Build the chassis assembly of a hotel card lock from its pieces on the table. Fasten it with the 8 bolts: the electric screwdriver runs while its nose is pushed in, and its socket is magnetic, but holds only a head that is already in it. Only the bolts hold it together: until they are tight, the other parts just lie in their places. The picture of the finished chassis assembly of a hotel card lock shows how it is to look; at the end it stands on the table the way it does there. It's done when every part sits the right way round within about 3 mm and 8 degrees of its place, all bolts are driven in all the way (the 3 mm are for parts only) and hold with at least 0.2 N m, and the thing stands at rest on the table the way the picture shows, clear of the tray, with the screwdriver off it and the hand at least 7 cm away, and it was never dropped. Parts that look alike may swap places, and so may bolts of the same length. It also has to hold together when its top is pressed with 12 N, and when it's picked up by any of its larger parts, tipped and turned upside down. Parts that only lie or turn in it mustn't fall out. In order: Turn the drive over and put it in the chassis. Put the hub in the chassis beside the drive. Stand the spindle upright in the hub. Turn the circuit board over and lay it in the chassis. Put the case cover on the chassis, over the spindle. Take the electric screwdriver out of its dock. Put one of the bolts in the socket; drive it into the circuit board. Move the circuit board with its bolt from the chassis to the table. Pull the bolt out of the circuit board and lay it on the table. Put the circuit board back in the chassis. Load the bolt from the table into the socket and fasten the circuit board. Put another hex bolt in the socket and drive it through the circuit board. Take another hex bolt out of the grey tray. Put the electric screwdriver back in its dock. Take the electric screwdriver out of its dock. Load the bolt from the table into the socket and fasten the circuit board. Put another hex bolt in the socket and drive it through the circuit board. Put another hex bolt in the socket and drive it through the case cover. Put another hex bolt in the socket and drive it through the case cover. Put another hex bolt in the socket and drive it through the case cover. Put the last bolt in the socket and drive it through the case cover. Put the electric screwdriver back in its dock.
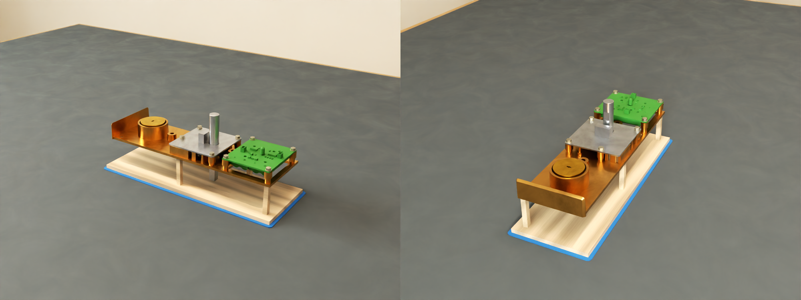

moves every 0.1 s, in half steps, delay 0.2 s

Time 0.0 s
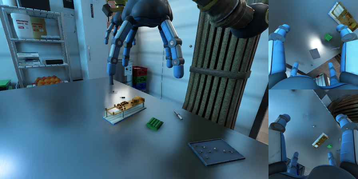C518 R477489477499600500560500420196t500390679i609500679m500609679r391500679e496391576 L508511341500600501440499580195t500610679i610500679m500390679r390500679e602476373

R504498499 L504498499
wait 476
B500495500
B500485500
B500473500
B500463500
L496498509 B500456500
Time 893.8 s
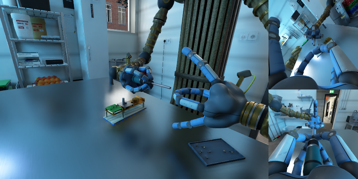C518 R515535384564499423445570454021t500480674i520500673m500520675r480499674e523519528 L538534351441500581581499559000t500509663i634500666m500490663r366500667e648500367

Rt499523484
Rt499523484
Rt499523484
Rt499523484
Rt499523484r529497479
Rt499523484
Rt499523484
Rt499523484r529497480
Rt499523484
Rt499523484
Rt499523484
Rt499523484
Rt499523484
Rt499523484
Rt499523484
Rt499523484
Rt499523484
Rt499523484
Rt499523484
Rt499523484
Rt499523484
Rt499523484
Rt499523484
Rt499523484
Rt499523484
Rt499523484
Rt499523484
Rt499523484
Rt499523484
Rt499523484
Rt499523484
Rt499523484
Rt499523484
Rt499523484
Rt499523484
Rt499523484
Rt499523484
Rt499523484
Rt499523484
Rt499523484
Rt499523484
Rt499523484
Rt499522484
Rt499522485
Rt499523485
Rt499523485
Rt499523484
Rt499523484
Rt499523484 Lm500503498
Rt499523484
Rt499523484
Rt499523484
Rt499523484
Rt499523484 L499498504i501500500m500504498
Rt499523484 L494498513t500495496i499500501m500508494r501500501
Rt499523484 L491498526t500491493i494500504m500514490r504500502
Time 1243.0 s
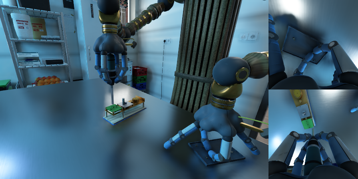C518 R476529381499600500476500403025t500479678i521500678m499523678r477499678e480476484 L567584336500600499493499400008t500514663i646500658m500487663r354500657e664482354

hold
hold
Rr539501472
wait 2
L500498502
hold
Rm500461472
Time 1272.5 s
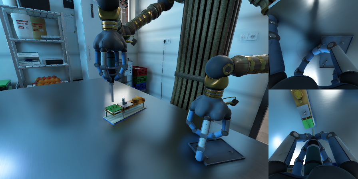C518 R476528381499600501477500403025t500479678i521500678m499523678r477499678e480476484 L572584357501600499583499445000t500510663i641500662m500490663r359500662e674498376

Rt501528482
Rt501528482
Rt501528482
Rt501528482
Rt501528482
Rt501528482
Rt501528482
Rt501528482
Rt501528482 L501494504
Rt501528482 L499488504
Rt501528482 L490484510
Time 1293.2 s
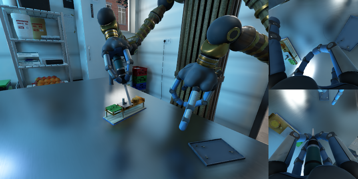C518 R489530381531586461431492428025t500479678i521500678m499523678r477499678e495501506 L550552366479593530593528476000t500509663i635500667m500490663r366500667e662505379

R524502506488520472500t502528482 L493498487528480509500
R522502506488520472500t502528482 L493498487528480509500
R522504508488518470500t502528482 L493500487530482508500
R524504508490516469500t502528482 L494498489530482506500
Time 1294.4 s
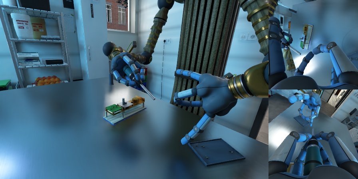C518 R505533383556540428418536457025t500479678i521500678m499523678r477499678e526519518 L543547358450551570586534537000t500509663i635500667m500490663r366500667e652510383

R524504506493506465500t502528482 L492478489533490502500
R523506504493506465500t502528482 L494476489535492501500
R523504504493506465500t502528482 L494476489535494499500
R522504506493504467500t502528482 L492478489535494499500
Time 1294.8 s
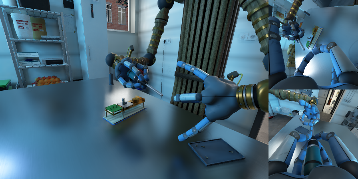C518 R510534383560520423428556458025t500479678i521500678m499523678r477499678e533521520 L541542355445531577583522551000t500509663i635500667m500490663r366500667e649509379

R520504506494502471500t502528482 L490478492535494501500
R515502503496502478500t502528482 L491478494533496502500
R511500504497502486500t502528482 L493482493529498501500
R507498503498500492500t502528482 L497486494522498500500
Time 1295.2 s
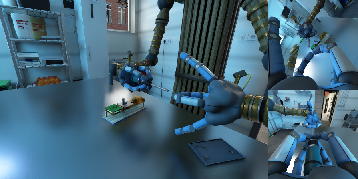C518 R514535383561503421441569457025t500479678i521500678m499523678r477499678e537522520 L539536352442510581581507558000t500509663i635500667m500490663r366500667e644508376

R503498504500500498500t502528482 L498490498514498499500
Rt502528482 L498492502
Rt502528482 L499496504502500500500
Rt502528482 L501498504
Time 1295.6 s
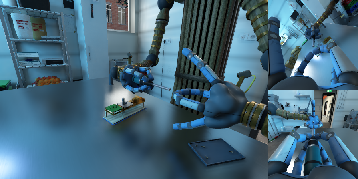C518 R515535383560500420443570457024t500479678i521500678m499523678r477499678e538523520 L538534351441501581581500559000t500509663i635500667m500490663r366500667e642507375

Rt502528482
Rt502528482
Rt502528482
Rt502528482
Rt502528482
Rt502528482
Rt502528482
Rt502528482
Rt502528482
Rt502528482
Rt502528482
Rt502528482
Rt502528482
Rt502528482
Rt502528482
Rt502528482
Rt502528482
Rt502528482
Rt502528482
Rt502528482
Rt502528482
Rt502528482
Rt502528482
Rt502528482
Rt502528482
Rt502528482
Rt502528482
Rt502528482
Rt502528482
Rt502528482
Rt502528482
Rt502528482
Rt502528482
Rt502528482
Rt502528482
Rt502528482
Rt502528482
Rt502528482
Rt502528482
Rt502528482
Rt502528482
Rt502528482
Rt502528482
Rt502528482
Rt502528482
Rt502528482m501461471
Rt502528482
Rt502528482
Rt502528482
Rt502528482
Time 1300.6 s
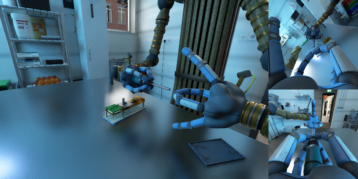C518 R515535383561501420443570457024t500479678i521500678m499523678r477499678e538523520 L538534351441501581581500559000t500509663i635500667m500490663r366500667e642507375

Rt502528482
Rt502528482
Rt502528482
Rt502528482
Rt502528482
Rt502528482 L499498506t500497497m500506496r499500499
Rt502528482 L491500516t500493495i498500502m500511492r502500501
Rt502528482 L485500525t500490492i493500504m500516487r506500504
Rt502528482 L481500530t500489491i492500505m500517486r508500505e498506511
Rt502528482 L483500530i493500504r508500505
Rt502528482 L488500523i492500505r508500505
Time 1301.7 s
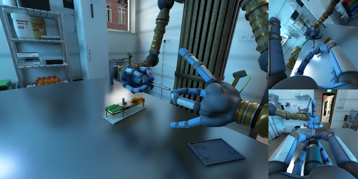C518 R515535383561501420443570457024t500479678i521500678m499523678r477499678e538523520 L536534354441501581581500559000t500509663i630500670m500490663r369500669e641509378

Rt502528482 L491498518i492500504r509500505
Rt502528482 L493498516
Rt502528482 L492498514i496500502
Rt502528482r540501471 L491498516i496500502r503500501
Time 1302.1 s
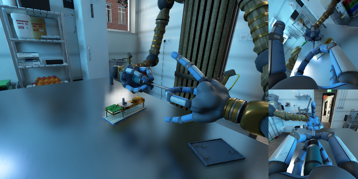C518 R515535383561501420443570457024t500479678i521500678m499523678r477499678e538523520 L533535358441501581581500559000t500509663i621500675m500490663r379500675e641510380

Rt502528482 L491498518r503500501
Rt502528482 L491498518
Rt502528482 L493498516
Rt502528482 L496498511
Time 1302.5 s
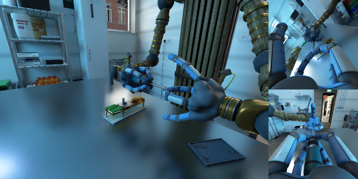C518 R514535384561501420443570457024t500479678i521500678m499523678r477499678e538523520 L532535360441501581581500559000t500509662i616500677m499491662r384500677e641511381

Rt502528482 L499498506500500502500
Rt502528482 L504498501t500492494m503514490
Rt502528482 L506498497
Rt502528482 L504496499
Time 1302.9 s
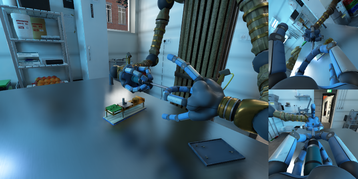C518 R514535384560500420443570457024t500479678i521500678m500523678r477499678e538523520 L532535360441500581581500559000t500507660i616500677m498493660r384500677e641511381

Rt502528482
Rt502528482 Lm504513490
Rt502528482 Lt500491493
Rt502528482
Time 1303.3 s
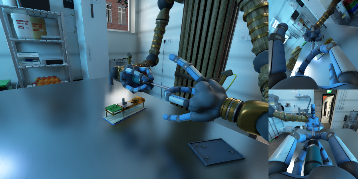C518 R515535383560500420443570457024t500479678i521500678m500523678r477499678e538523520 L533535359441500581581500559000t500507661i616500677m498494661r384500677e641511381

Rt502528482
Rt502528482
Rt502528482m500461472
Rt502528482
Rt502528482
Rt502528482 Lm505513490
Rt502528482 Lt499491493
Rt502528482 Lt499491493
Rt502528482 Lt499491493
Rt502528482 Lt499491493
Rt502528482 Lt499491493
Rt502528482r539501471 Lt499491493
Rt502528482 Lt499491493
